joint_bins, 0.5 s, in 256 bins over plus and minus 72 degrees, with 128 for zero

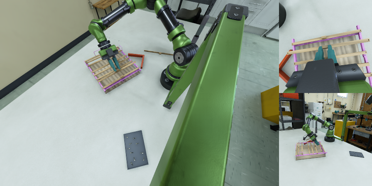R joints 30 61 70 93 -56 98 -141, 338 155 90, -52 23 -82, 41 91 -1, 17. Camera 12 444 528, 23 -41 -88, -87 -49 0

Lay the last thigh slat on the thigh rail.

127 130 126 128 128 126 127 0
